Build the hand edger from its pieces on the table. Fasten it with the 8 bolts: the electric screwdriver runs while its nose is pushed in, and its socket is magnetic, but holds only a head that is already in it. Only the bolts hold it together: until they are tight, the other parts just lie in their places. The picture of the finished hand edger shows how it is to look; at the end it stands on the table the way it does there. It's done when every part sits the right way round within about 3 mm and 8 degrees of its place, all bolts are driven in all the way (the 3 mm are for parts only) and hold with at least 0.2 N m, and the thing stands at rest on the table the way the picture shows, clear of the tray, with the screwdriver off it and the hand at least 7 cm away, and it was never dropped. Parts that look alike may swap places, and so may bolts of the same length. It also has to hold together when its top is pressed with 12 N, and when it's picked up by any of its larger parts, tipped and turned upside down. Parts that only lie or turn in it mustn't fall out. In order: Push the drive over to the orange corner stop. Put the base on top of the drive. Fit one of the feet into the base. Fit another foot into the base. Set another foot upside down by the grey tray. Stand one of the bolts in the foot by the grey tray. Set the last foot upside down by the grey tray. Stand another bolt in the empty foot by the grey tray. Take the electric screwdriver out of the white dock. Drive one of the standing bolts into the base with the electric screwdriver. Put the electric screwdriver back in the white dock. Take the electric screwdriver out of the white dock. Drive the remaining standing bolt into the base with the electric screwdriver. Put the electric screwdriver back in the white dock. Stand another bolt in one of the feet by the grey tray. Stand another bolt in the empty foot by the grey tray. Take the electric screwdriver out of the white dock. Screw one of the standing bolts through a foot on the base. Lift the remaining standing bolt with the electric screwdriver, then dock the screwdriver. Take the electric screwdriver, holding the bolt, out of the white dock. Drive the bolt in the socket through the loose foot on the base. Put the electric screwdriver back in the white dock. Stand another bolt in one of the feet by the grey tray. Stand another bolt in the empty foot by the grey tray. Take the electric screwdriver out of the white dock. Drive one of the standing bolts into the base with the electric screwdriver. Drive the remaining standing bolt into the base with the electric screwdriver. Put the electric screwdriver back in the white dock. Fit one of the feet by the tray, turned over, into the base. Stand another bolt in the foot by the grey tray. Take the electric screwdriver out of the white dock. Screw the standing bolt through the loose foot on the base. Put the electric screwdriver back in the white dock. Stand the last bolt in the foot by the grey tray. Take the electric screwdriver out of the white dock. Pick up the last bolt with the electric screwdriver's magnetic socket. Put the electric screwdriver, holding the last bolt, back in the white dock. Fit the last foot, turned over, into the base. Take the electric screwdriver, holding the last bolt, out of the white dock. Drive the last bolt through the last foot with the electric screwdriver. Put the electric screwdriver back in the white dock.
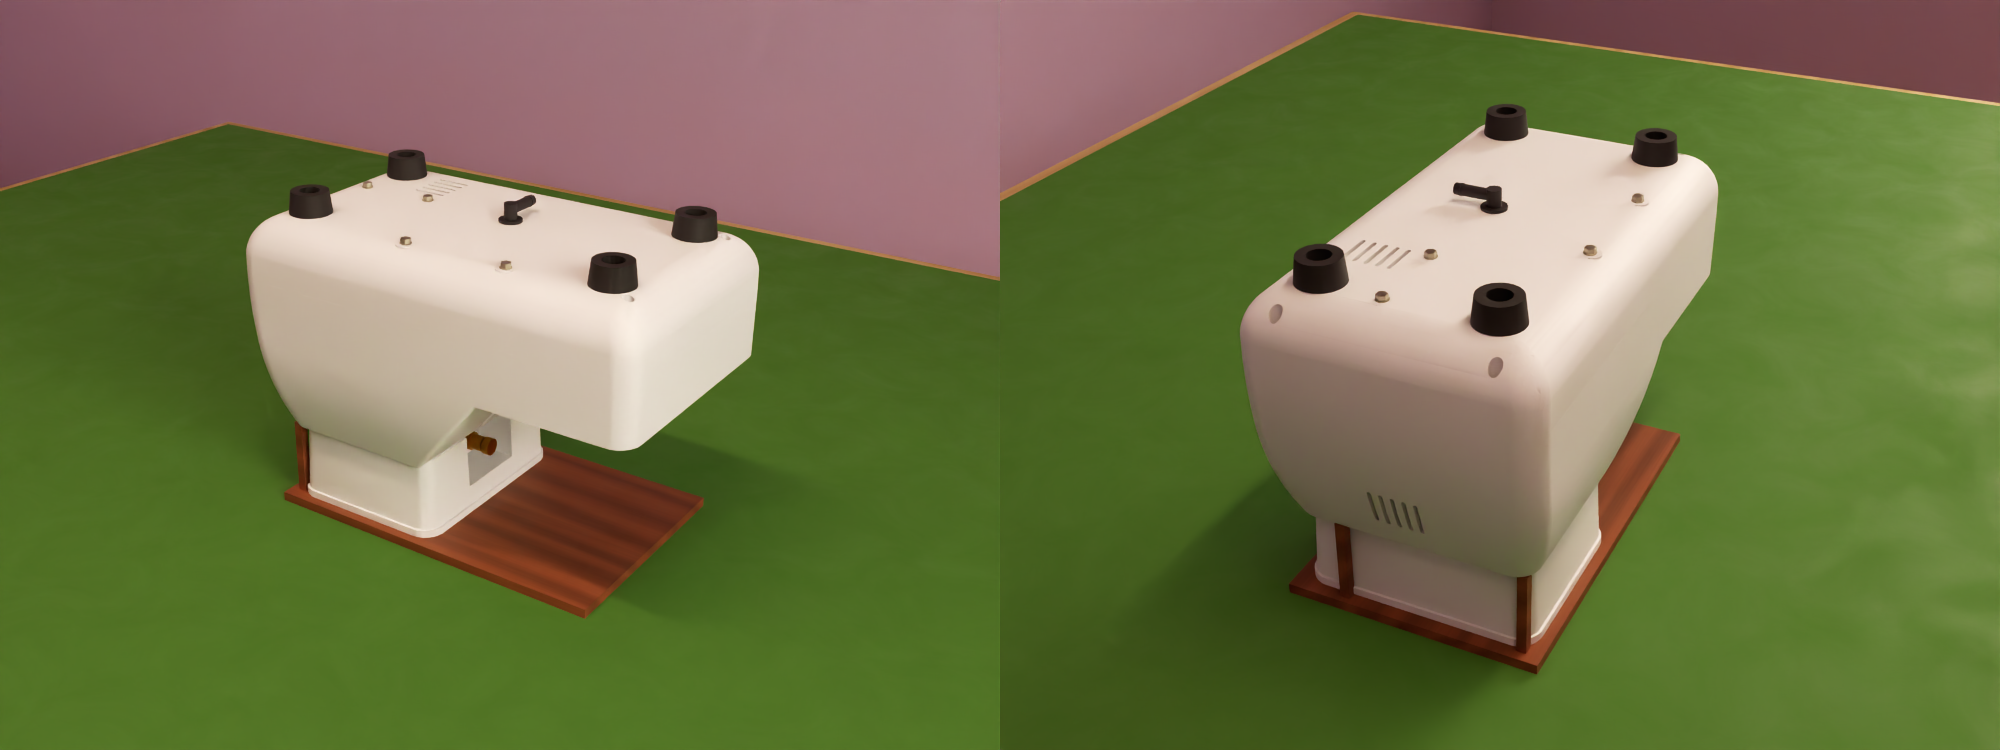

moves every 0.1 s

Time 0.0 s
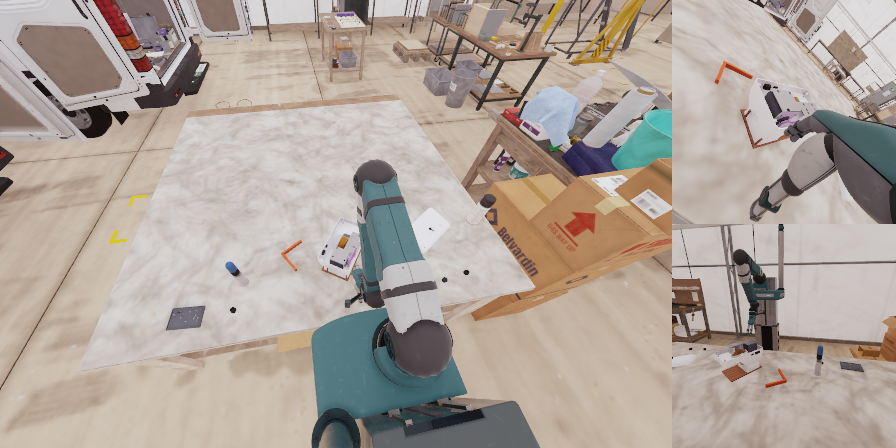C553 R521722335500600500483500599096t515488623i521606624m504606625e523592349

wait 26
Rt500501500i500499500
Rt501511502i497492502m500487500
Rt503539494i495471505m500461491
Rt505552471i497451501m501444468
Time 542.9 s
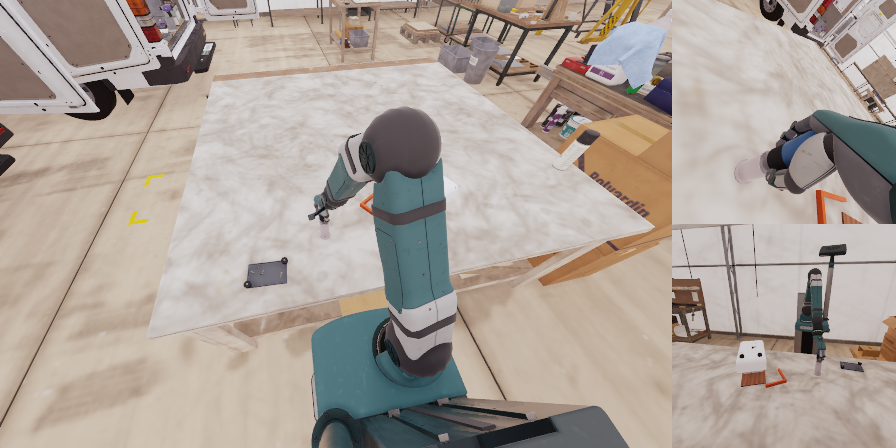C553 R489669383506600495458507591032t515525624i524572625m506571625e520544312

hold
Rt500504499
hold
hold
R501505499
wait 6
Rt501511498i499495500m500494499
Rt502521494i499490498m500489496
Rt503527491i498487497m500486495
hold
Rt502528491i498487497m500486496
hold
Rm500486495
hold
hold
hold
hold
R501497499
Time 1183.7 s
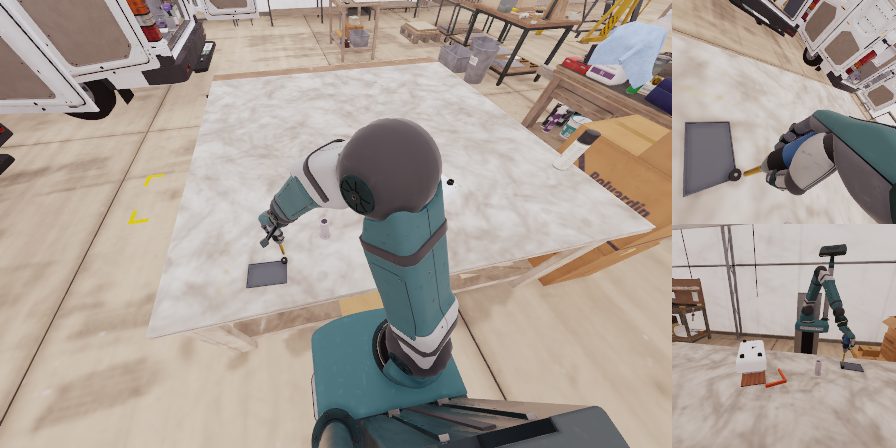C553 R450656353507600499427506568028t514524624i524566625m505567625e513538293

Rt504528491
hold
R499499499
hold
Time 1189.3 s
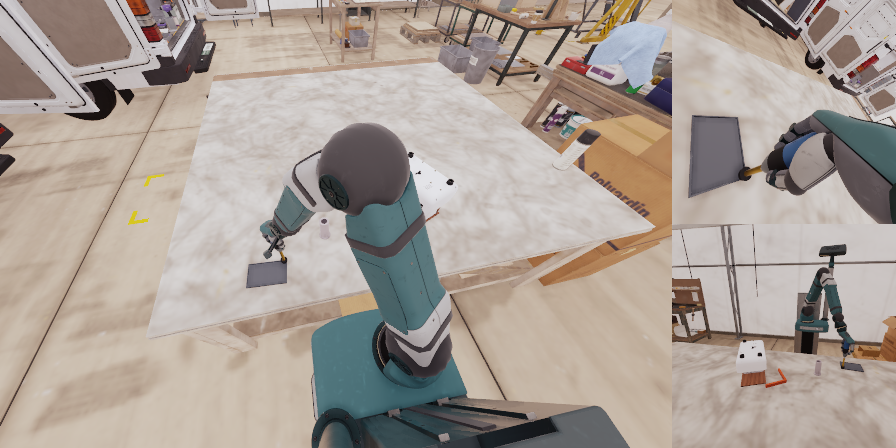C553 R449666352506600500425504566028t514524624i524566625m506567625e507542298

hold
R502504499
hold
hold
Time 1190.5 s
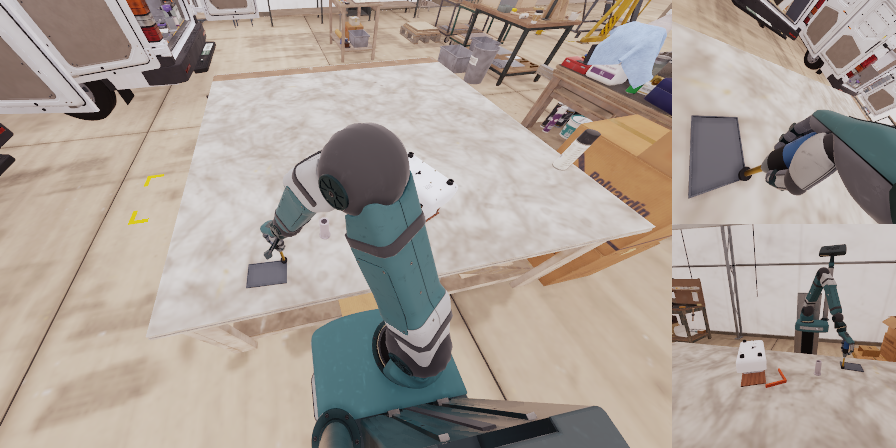C553 R449666352506600500425504567028t515524624i524566625m506567625e507542298

hold
hold
hold
hold
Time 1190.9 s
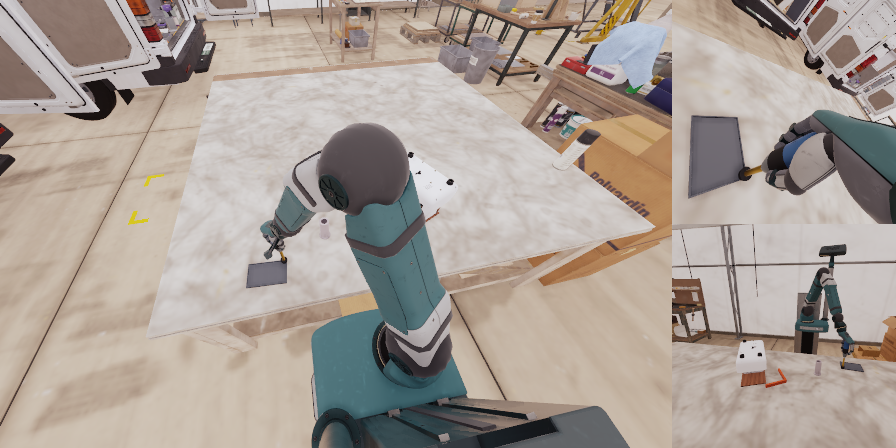C553 R449666352506600500425504567028t515524624i524566625m506567625e507542298

hold
hold
hold
hold
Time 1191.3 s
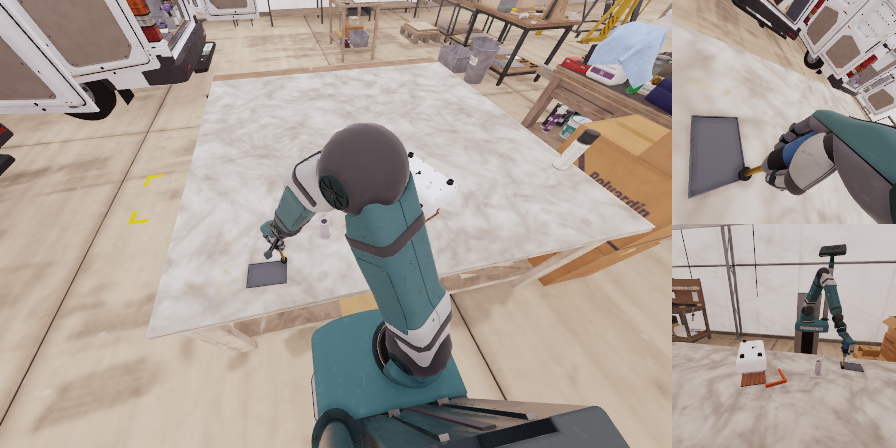C553 R449666352506600500425504567028t515524624i524566625m506567625e507542298

hold
R501502499
R500498499
R501495499
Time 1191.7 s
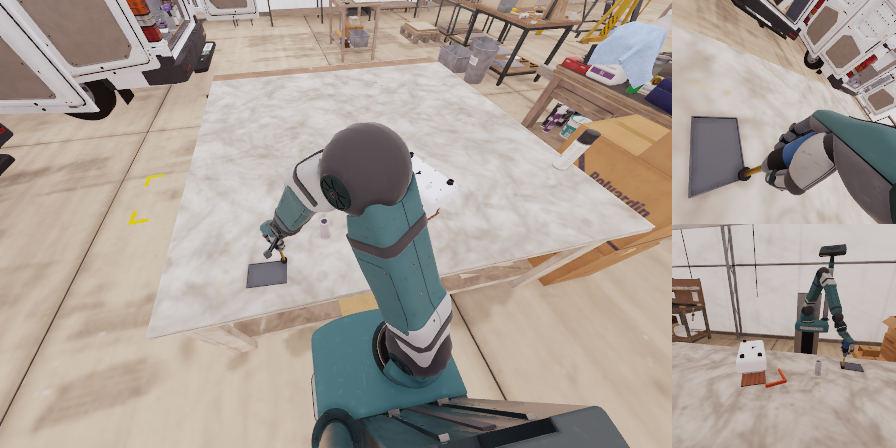C553 R449665352506600500425504567028t515524624i524566625m506567625e508541298

R501495498
R501493498500500500500
R502491498
R502489499
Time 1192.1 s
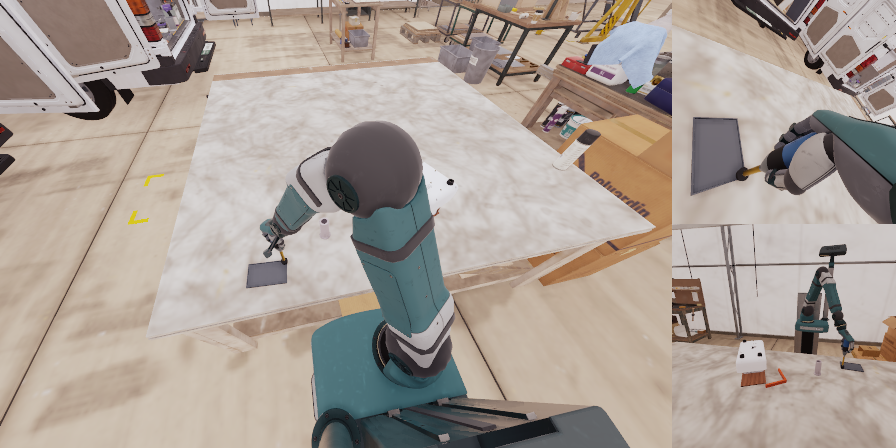C553 R450663351506600500425504567028t516523624i524566625m506567625e509540296

R501488500
R501486500
R500484501
R500487501
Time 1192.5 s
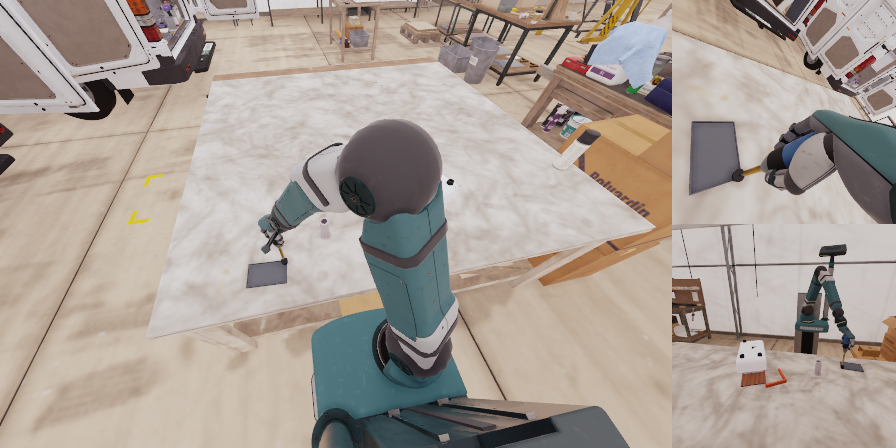C553 R450657351506600500425504567028t516523624i524566625m506567625e512538293

hold
hold
hold
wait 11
Rt503528490
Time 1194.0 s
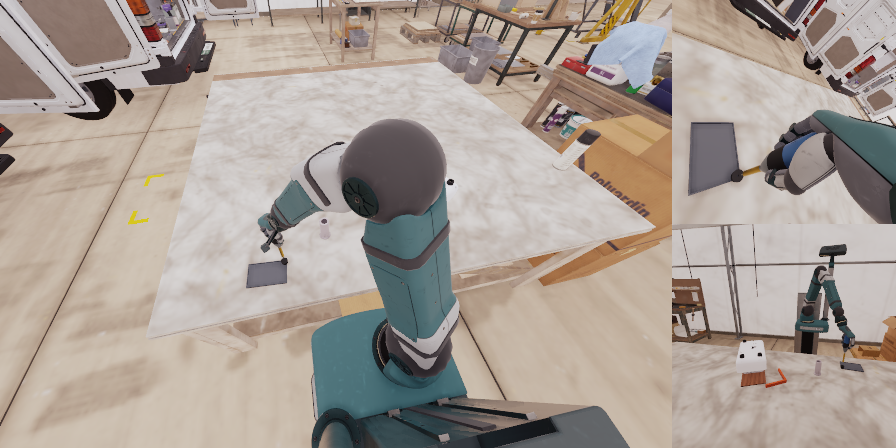C553 R450656351506600500425504567028t516523624i524566625m506567625e513537292

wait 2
Rt502528491
hold
R505494505500501500500
R512487512500504500500
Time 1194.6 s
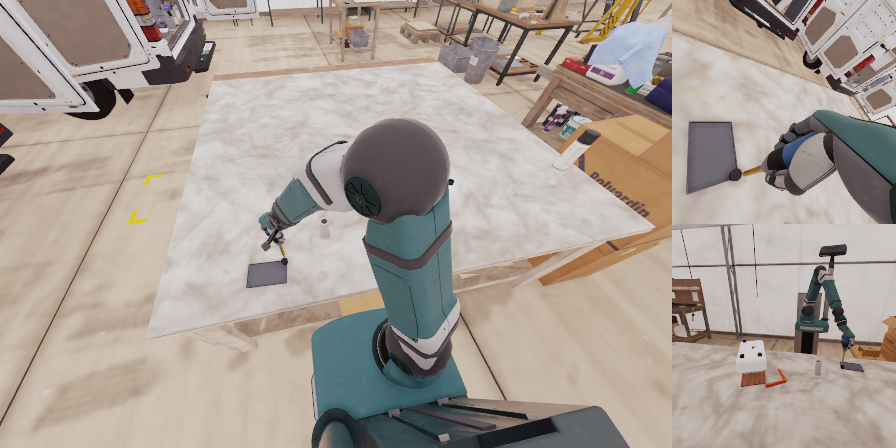C553 R452655352506600500426504568028t515523624i524566625m506567625e514537292

R519480521500507500500
R524476529500508500500
R529478533500510499500
R535481534500511499500
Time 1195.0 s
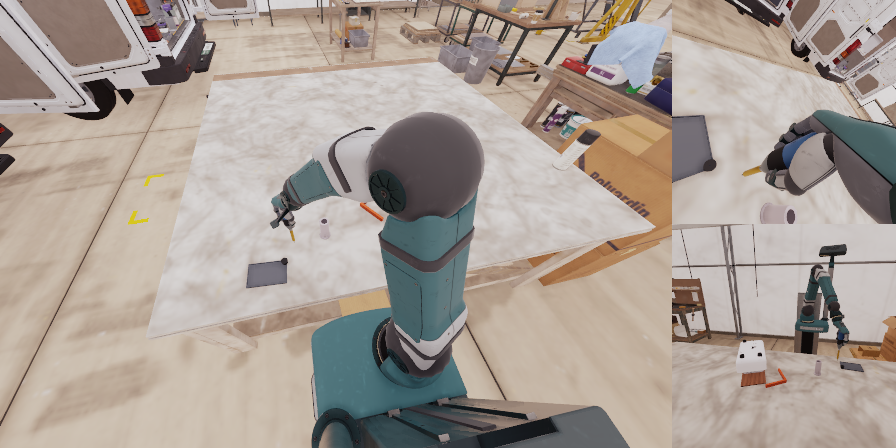C553 R460647362506600499435505575028t515523624i524566625m506567625e520535291

R539485533500511499500
R540486533500511500500
R541488532500511500500
R542489531501511499500
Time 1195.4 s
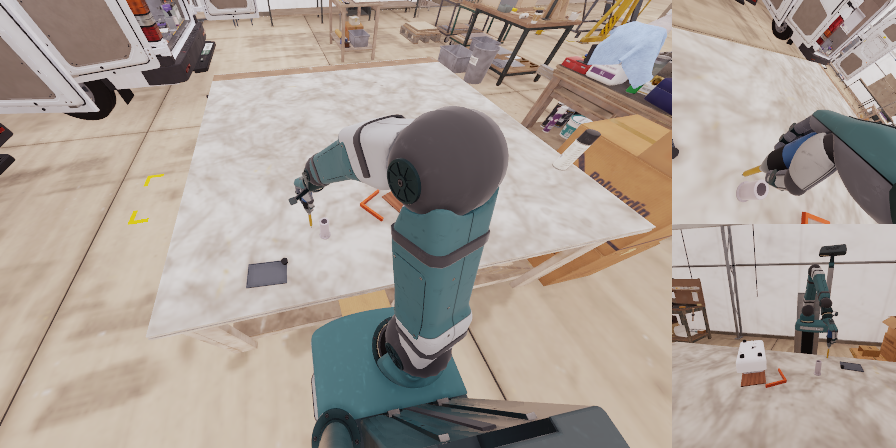C553 R478641377506600497450505586028t515523624i524566625m506567625e525535292

R537490525501509499500
R528491518500506499500
R517494510500504499500t504529491
hold
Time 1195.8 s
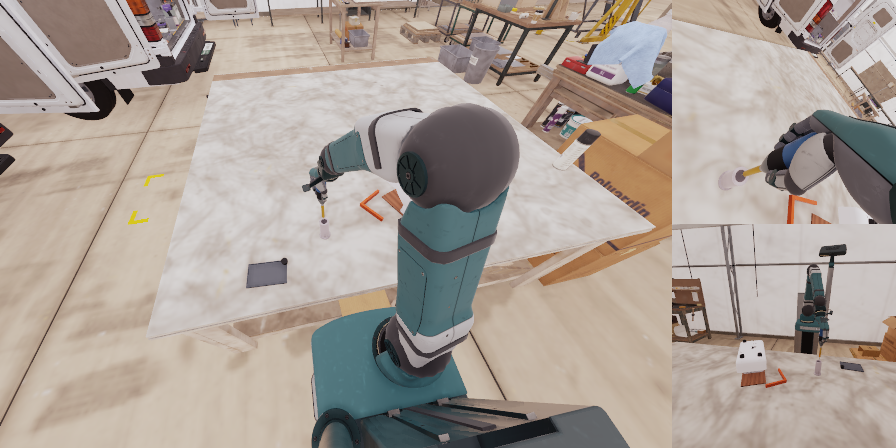C553 R488638383506600497457505590028t515523624i524566625m506567625e527535293

R503499501
hold
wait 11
Ri498486496
hold
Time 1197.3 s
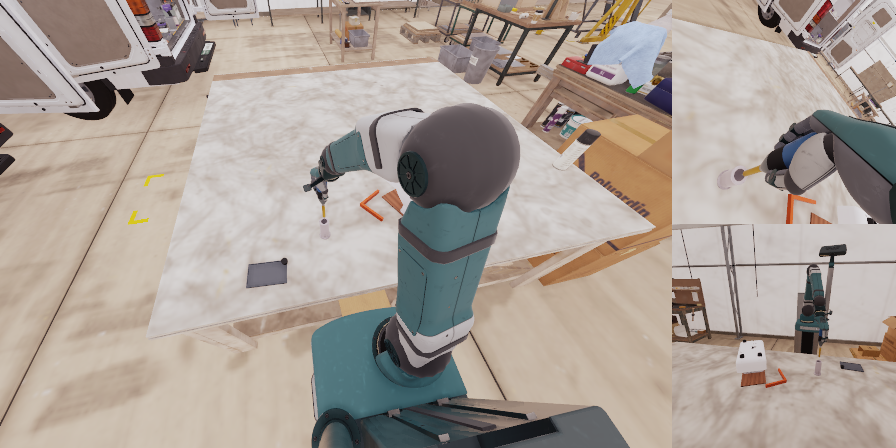C553 R488638384506600497457505590028t515523624i524566625m506567625e527535293

R500504500
R500512500
R500519501
R500522501
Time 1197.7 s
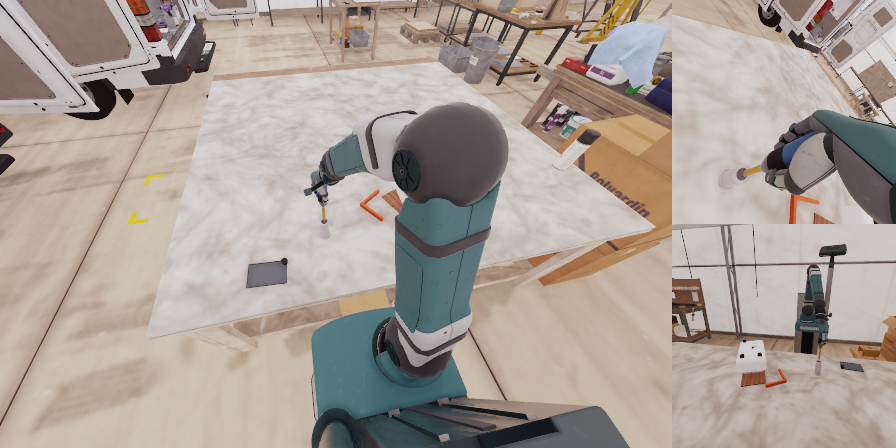C553 R488643384507600497457505590028t515524624i524566625m506567625e526536296

R500525501499500500500
R500528502
R499527502499500500500
R499522501498500499500
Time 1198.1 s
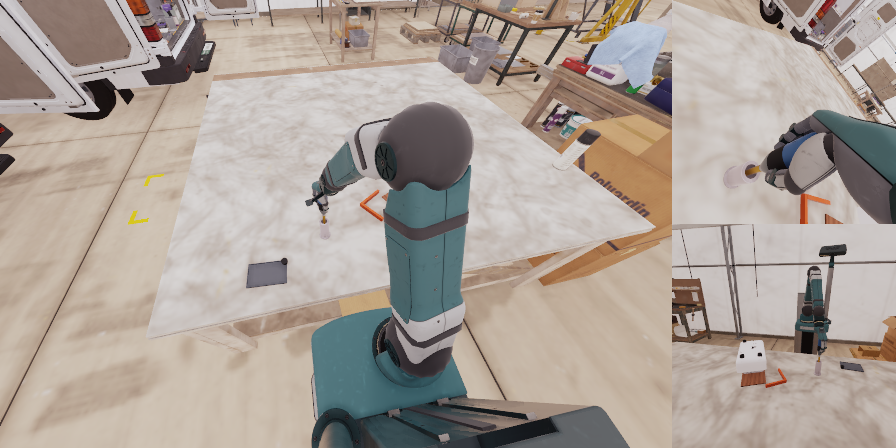C553 R488656384507600495457507590028t515524624i524566625m506567625e523539304

R499515500
R499511501
R500509500t502528490
R500508500
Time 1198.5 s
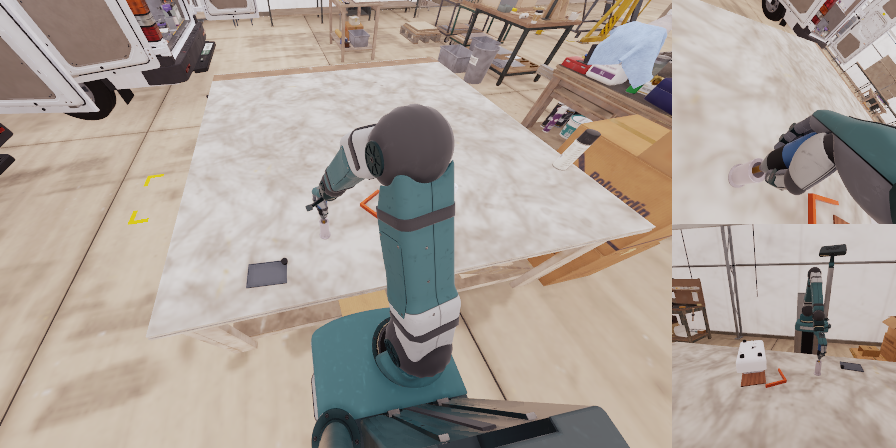C553 R488662385508600494457509590028t515524624i524566625m506567625e521542308

R500507500
R500507500t503528491
R500505500
hold
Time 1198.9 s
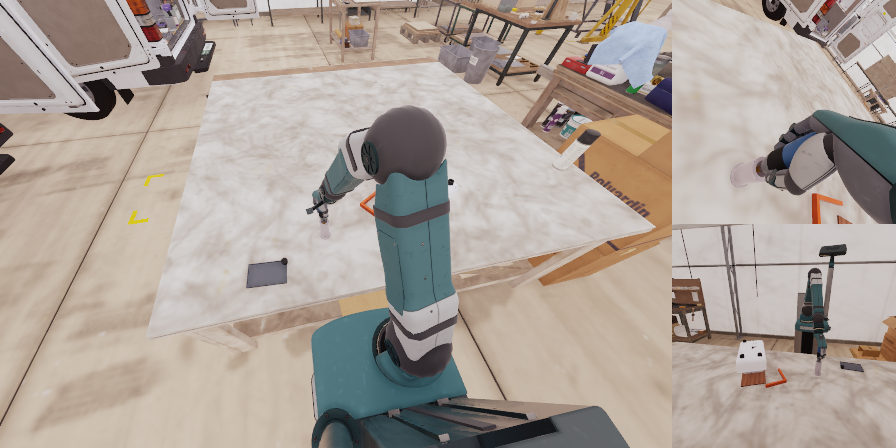C553 R488665385508600494457509590028t515524624i524566625m506567625e521543310

hold
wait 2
R500500500t502520495i499490497m499491497
Rt501506499i500497499m500497499
Rt500499500i500501500m500501500
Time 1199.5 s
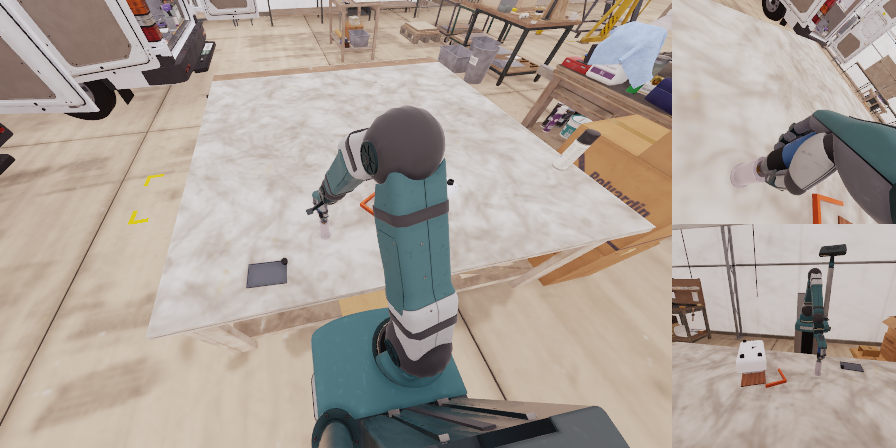C553 R488665385508600494457508590029t515523624i524566625m506567625e520543310

Rt500497500i499504500m501504500
Rt500496500i499506500m500505500
Rt500496500i500507500m500506500
Rt500498500m500504500
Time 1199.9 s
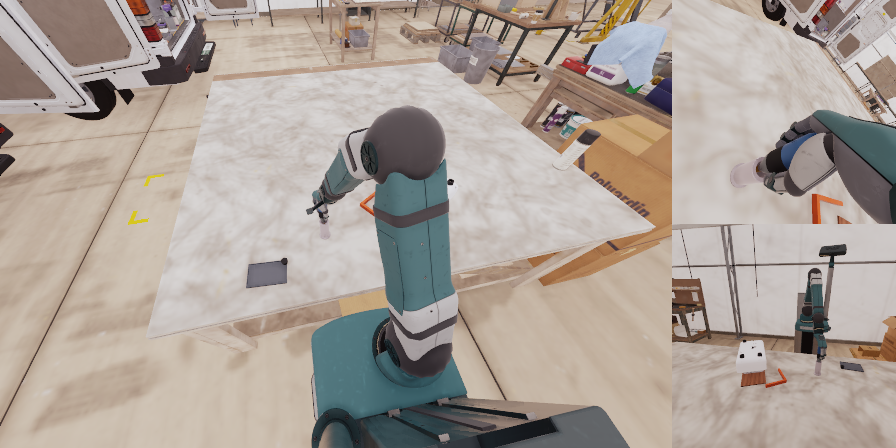C553 R487665385507600494457508590039t515519624i524572625m506573625e520543310

Ri500502500
Rt500494500i500507500m500507500
Rt500486500i500515500m500515500
Ri500513500m500513500
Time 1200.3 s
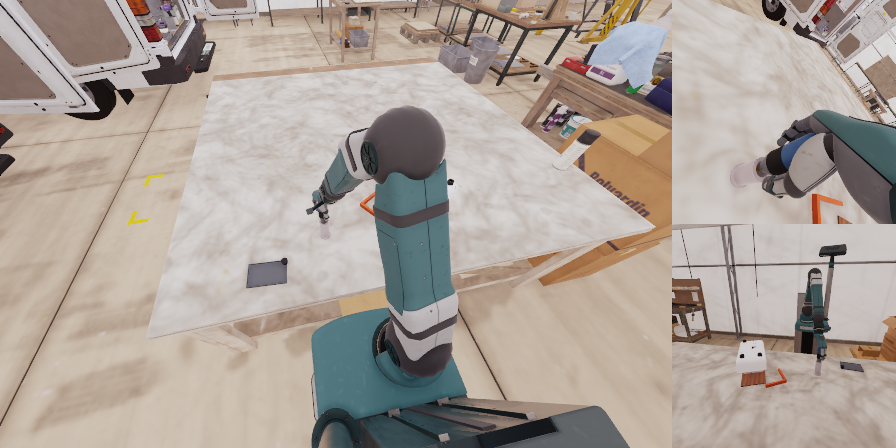C553 R488665385508600494457508590048t515515624i524578625m506578625e520543310

hold
hold
hold
R501498500
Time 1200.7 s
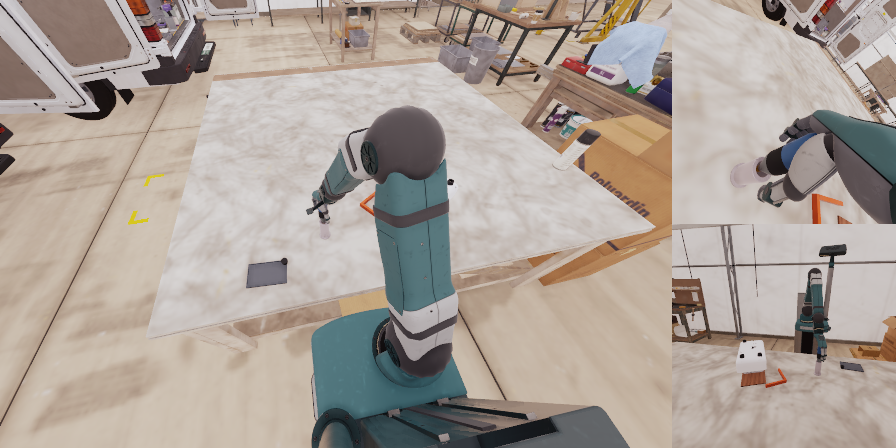C553 R488665385508600494457508590070t515504624i524589625m507589625e520543310

R501489500
R501478500
R501466500
R500459500
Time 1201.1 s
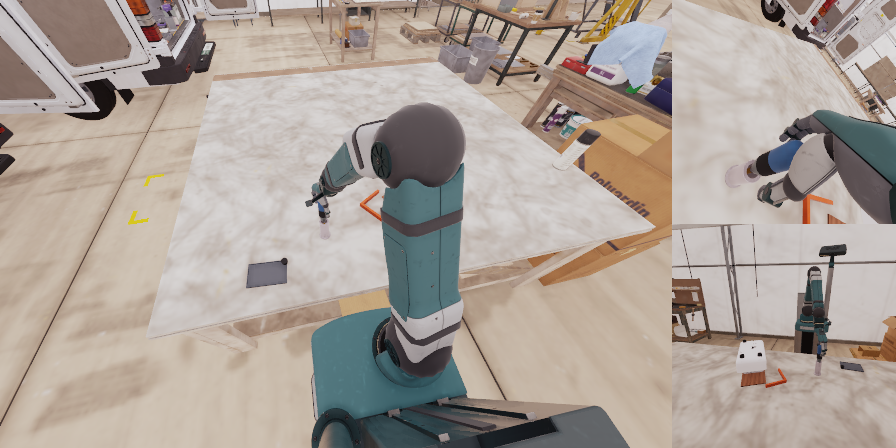C553 R488654385508600495457508590070t515504624i524589625m507589625e523540305

R499457499
R499461499
R499470500
R499481500
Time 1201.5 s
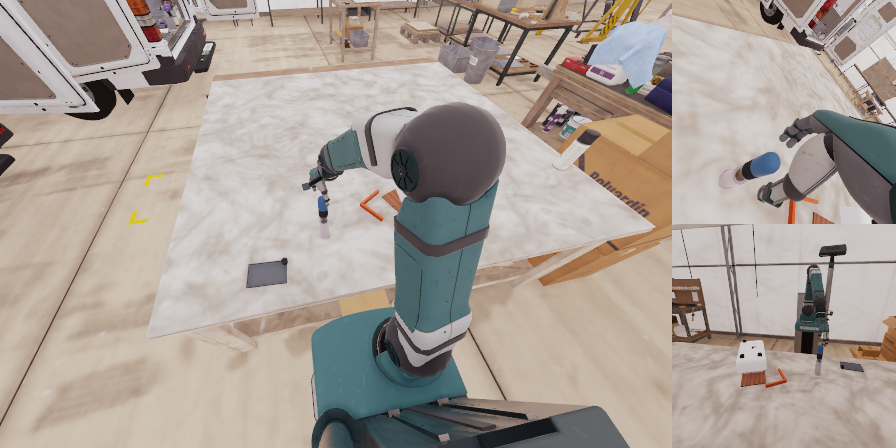C553 R487639385507600494457508590070t515504624i524589625m507589625e526536296

R499491500500500500500
R500497500
hold
hold
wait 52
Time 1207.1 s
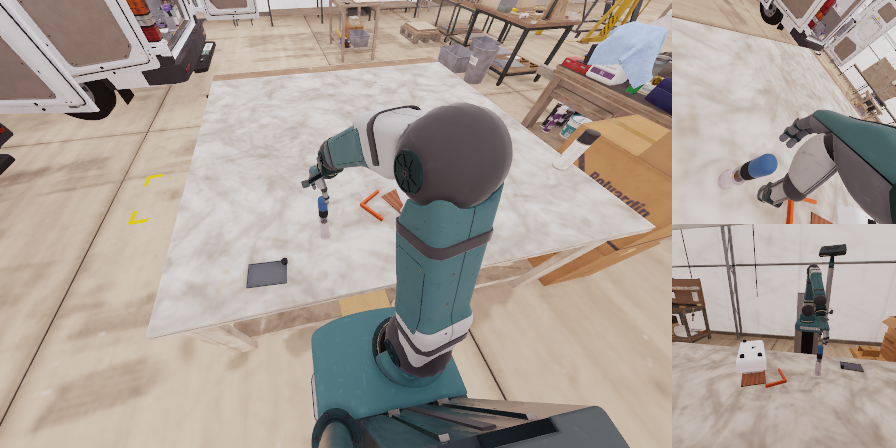C553 R487638385507600494457508590070t515504624i524589625m507589625e527535294

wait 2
Ri500501500m500499500
Rt501496501i498506501m499489498
Rt501490500i495511500m498466482
Rt501487499i494511499m499460463
Rt500488498i494510498m501469459
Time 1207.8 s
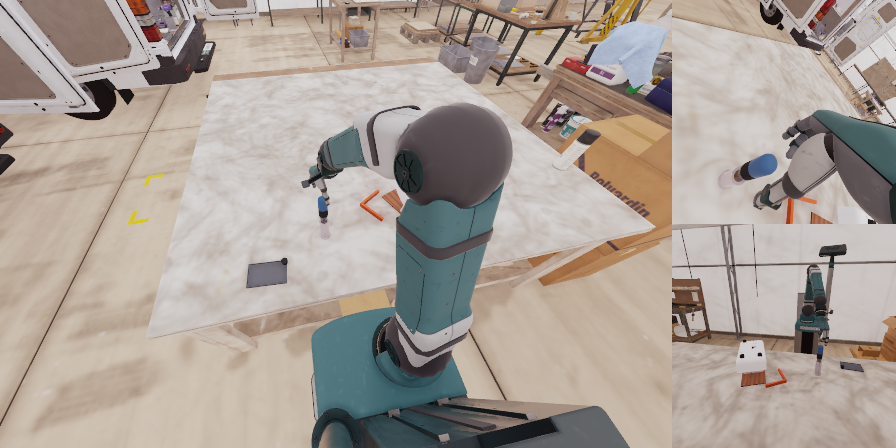C553 R487638385507600494457508590068t515495624i519599626m505556606e527535294

Ri496506498m501487472
hold
Rm500499494
Rm500500495
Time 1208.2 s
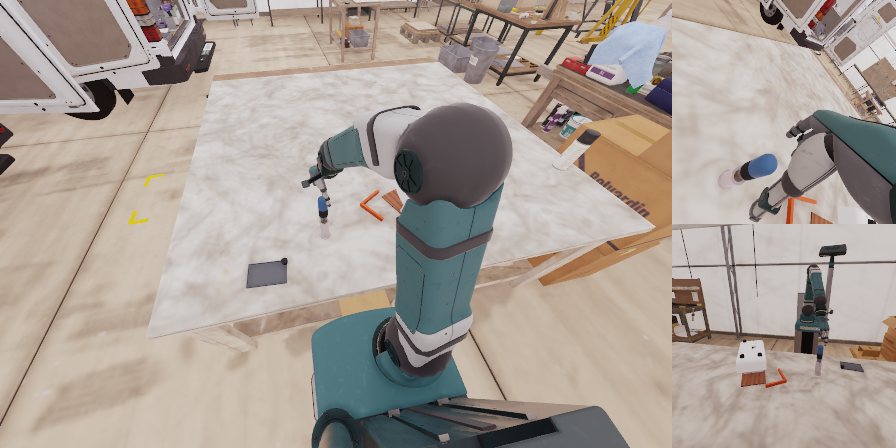C553 R487638385507600494457508590072t515487623i515605624m506543578e527535294

hold
hold
hold
R497501500500501501500t500501500i500496501
R488503501501502504500t500504501i500497501
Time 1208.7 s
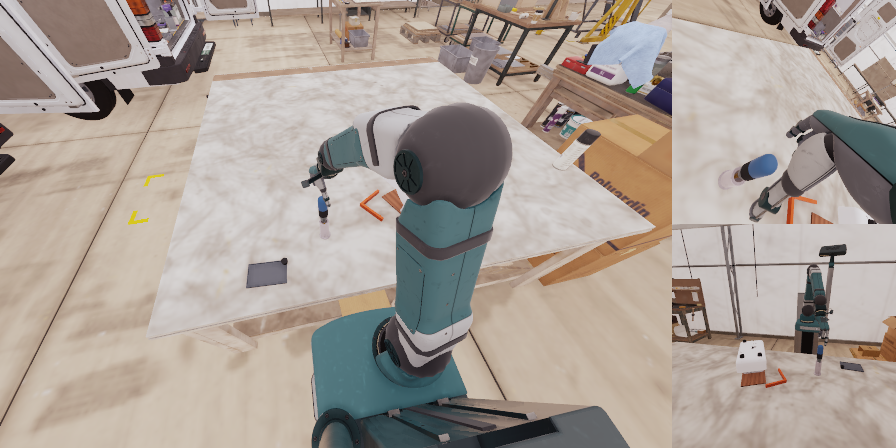C553 R487638385507600494458508590071t515488623i515604624m506543574e527535294

R477506501502504507500t500506501i500489501
R464510500503507512500t500509501i500491501
R456512496503509516500t500514501i500487501
R457512485503509518500t500513500i500494500
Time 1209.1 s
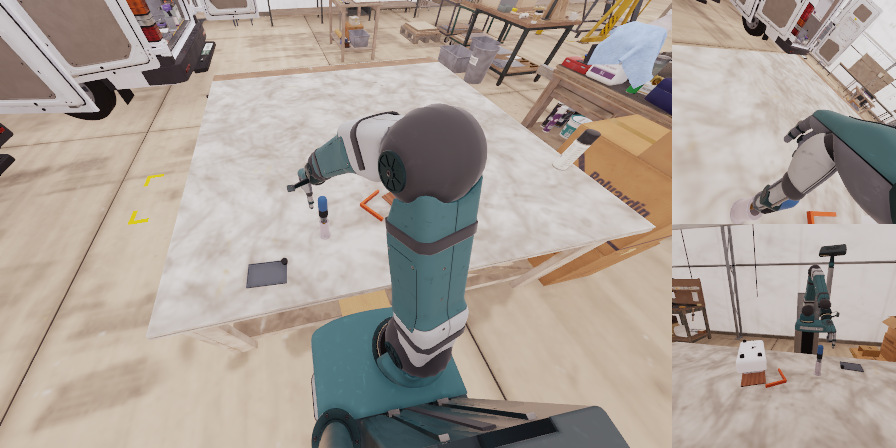C553 R472641385490600498466498594055t515498624i516592625m506543574e522537297

R463512473502509519500t500512500i500488500
R471516463501509521500t500511500i500489500
R479523459500509522500t500504500i500496500
R488533463499510522500t501514499i501488499m500500498
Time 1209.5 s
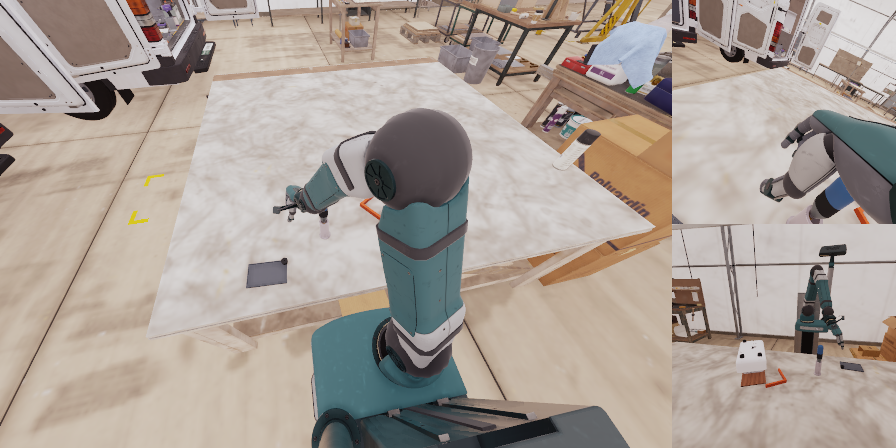C553 R459649371462592504482488598035t515512625i516580626m506543574e519537296

R496542469498511521500t501518498i501483498m501500497
R501547472498510521500t501527494i502474494m501500497
R503549474498510522500t501523494i502479494m500500497
R504550476497509522500t499490502i499511502m500500502
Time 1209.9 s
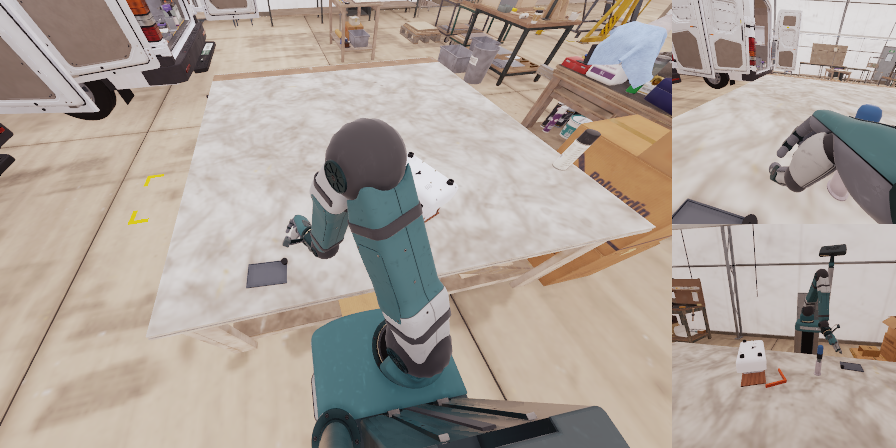C553 R458667359436576510501488599000t517537620i518555620m507543571e506547309

R504550478496509521500t499483505i498518505m500500502
R504548479496507521500t499483504
R503544480496506520500i499505501m500501502
R502534485497504516500
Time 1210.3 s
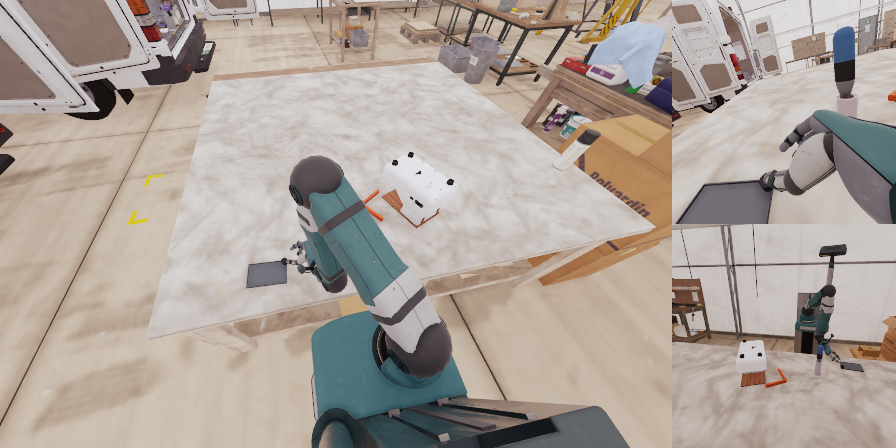C553 R459687350417554514515497599023t515521624i516573625m507543573e490575326

R502523490498502511500
R501511495499501505500
hold
R500500500
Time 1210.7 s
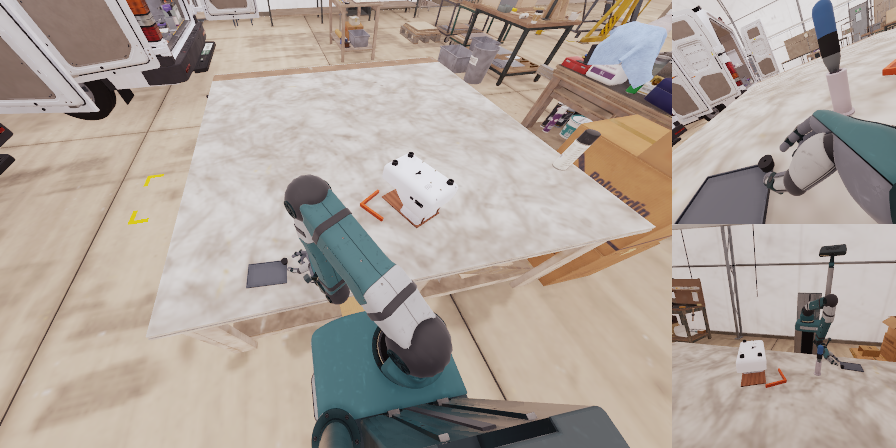C553 R459693347413546515517500599024t515520624i515573626m507544574e486586330

hold
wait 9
R496501503
R490503508
R487505508500499500500
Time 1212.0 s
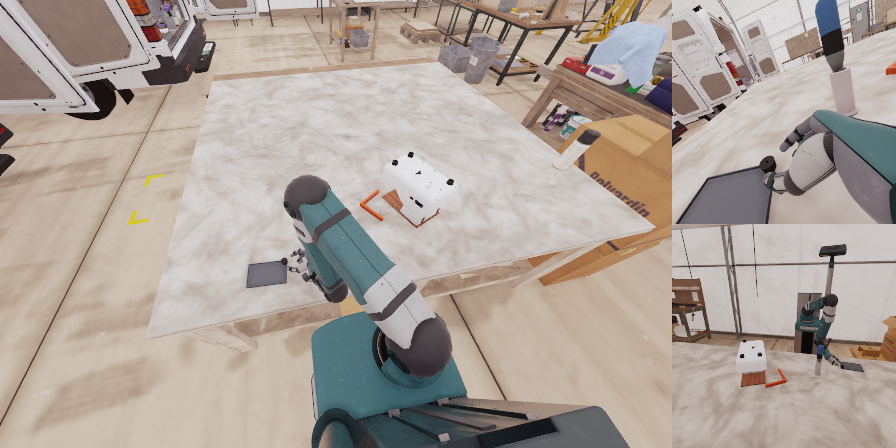C553 R457693349412546515517500599024t515520624i515573626m507544574e485586329

R487507504500498500500
R489506502
R491505502500499500500
R495503501500499500500
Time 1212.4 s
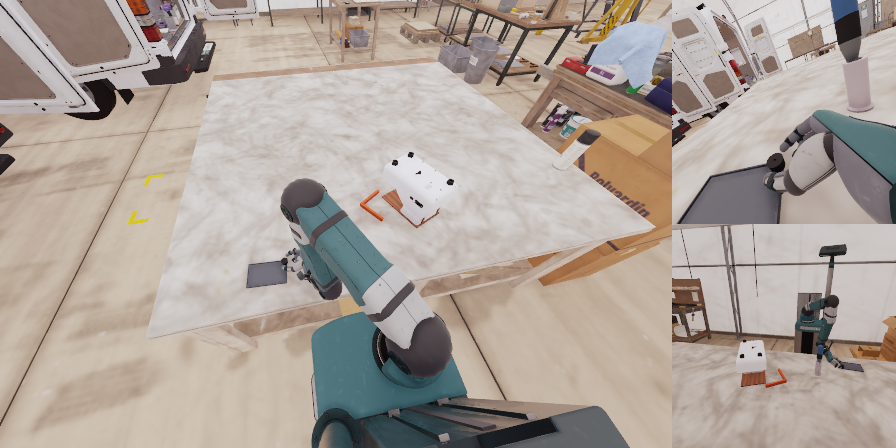C553 R452696350412546513514501599024t515520624i515573626m507544574e484588329

R498501500
hold
R500500500
hold
Rt500506500i500495500
hold
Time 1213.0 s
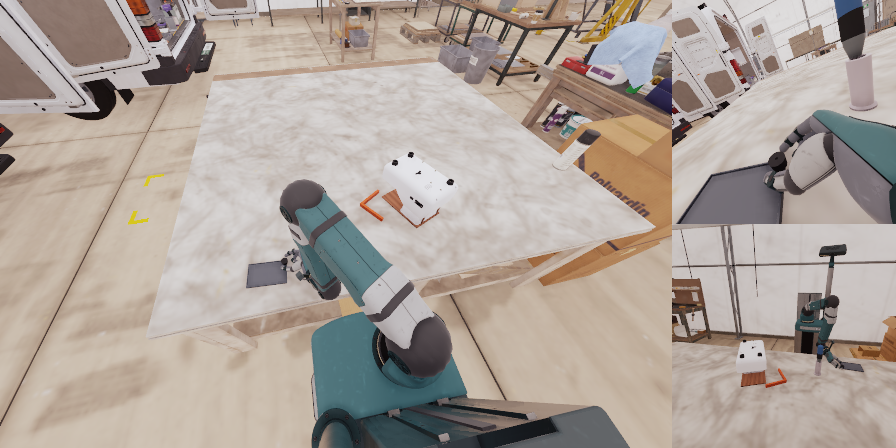C553 R451696350412546512514500599020t515523624i515571626m507544574e483588329

Ri500494500
Ri500497500
Rt500505499i500494499m500500498
Rt500506499i500494499m500500497
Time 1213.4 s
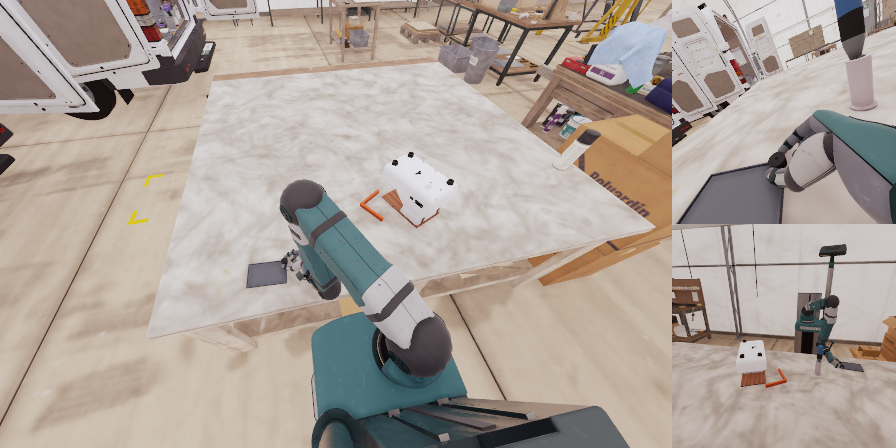C553 R451696350412546512514500599013t515527624i515565625m507544573e483588329

Rm500500497
Rt500504499m500500497
Rt500505499i501495499m500500497
Rm500500497
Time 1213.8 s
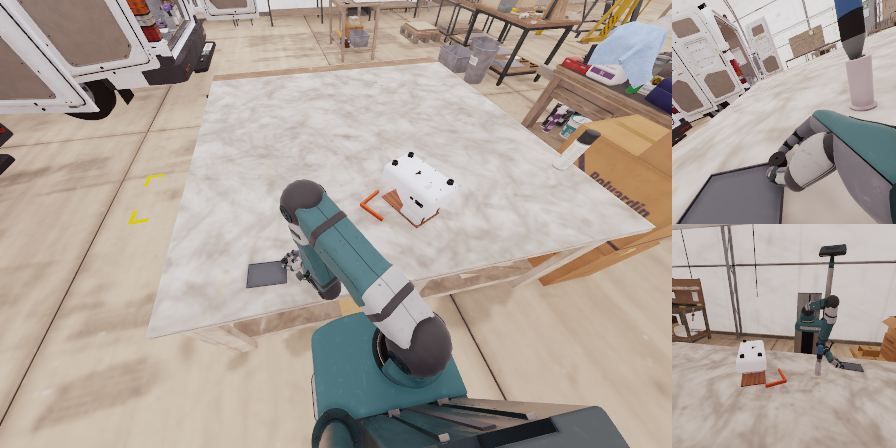C553 R451696350412546512514500599011t515528624i515565625m507544569e483588329

Rm500500497
hold
Rm500500498
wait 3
R500498500
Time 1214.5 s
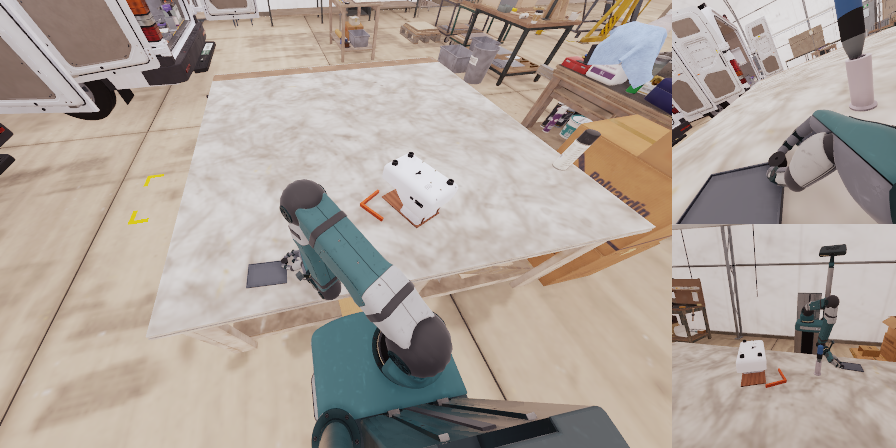C553 R451696350412546512514500599011t515528624i516565625m507544566e483588329

R500493500500500499500
R500489501500499495500
R499489503499497489500
R498490505499495483500
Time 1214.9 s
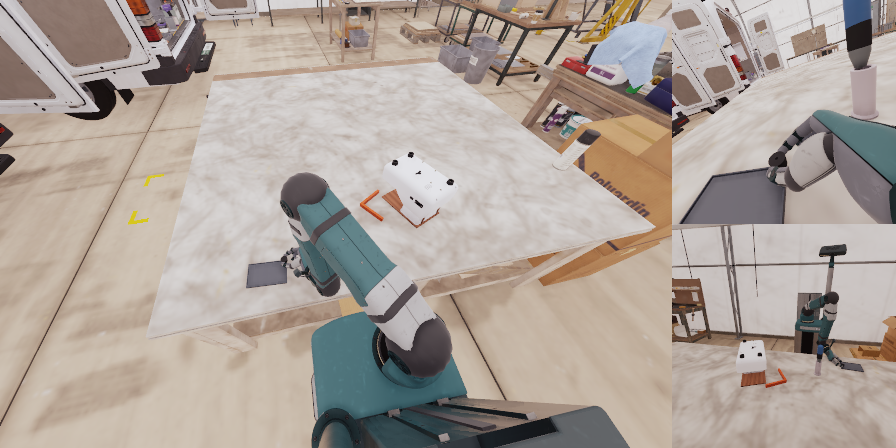C553 R451693351416553510512500599011t515528624i516565625m507544566e486580326

R498490507500492479500t501505499
R498490507500490477500
R497492506501488477500
R497494506503486477500
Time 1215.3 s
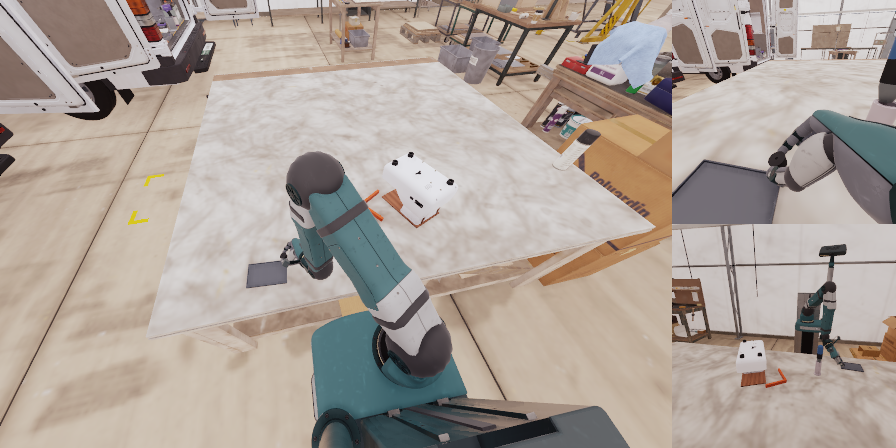C553 R451690353436577500497498600011t516528624i516565625m507544566e492565320

R496496507503485478500
R496496507503484480500
R496496506504483481500
R496497506505482482500
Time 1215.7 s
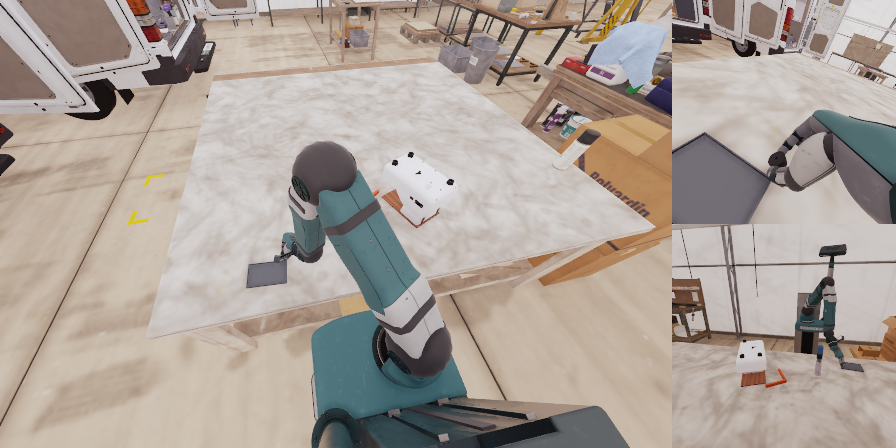C553 R450689356460592493476497597011t516528624i516565625m507544566e496558315

R496497505506481483500
R497498503507480485500
R497499502509480487500
R498500501510479488500
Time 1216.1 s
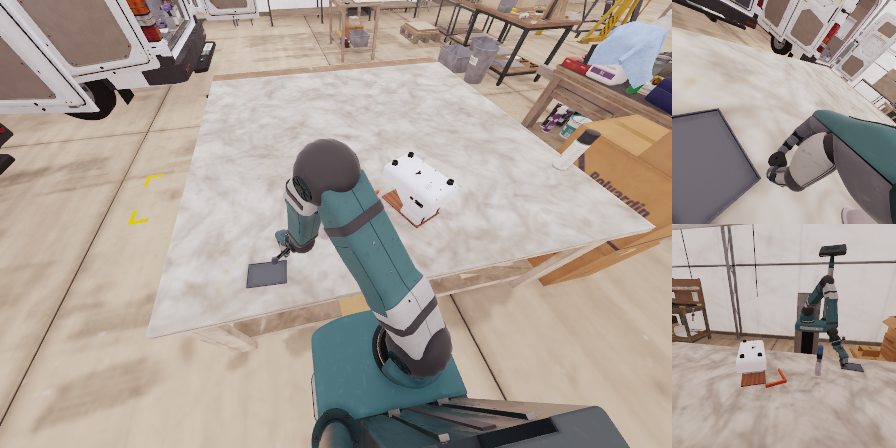C553 R450689358488599496445496583011t516528624i516565625m507544566e496556314

R498499502511479488500
R498499502511479489500
R498500502511480489500
R498501502512480489500
